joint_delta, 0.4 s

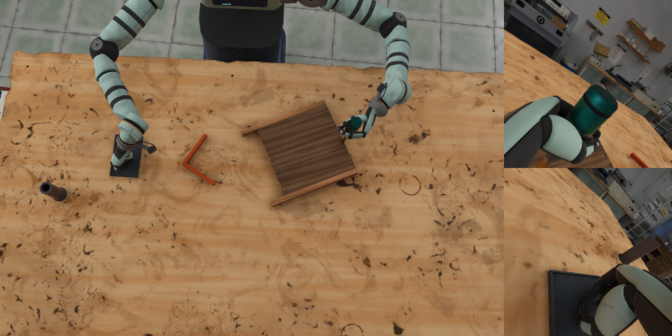R joints 80 61 -49 79 75 -104 111, 706 -359 1, 0 0 -100, 69 -73 0, 0, tips 15 34 90, 16 45 91, 6 36 58. L joints 29 75 10 95 -70 53 -150, 606 339 176, 13 -98 -17, -97 -16 17, 0, tips 12 -35 102, 20 -43 104, 4 -37 100. Torso joints 84. Base. Camera 1075 80 1466, -25 -1 -97, -5 100 1

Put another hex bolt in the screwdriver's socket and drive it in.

R503506503513511485510500t501501499i501498499m500500500 L499496496499498498496501t496483493i498509497m499512491 B500500500
